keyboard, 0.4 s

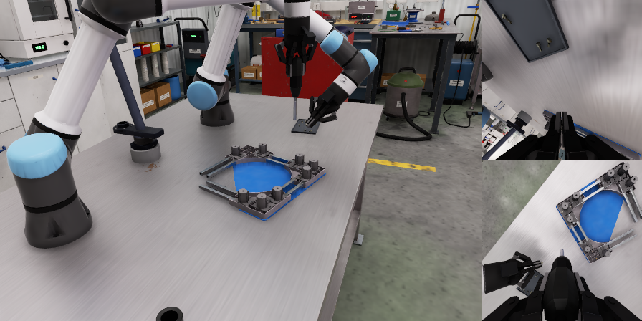R 161 232 1127, 1 100 1, -95 1 -31, 34. L 237 445 1229, -68 73 -12, 60 45 -66, 2. Camera 1283, -2 43 90, 100 4 0

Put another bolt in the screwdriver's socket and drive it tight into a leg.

R> d18 f24 w16 e2 x9 L> d1 r1 s42 k22 e12 j7 x2
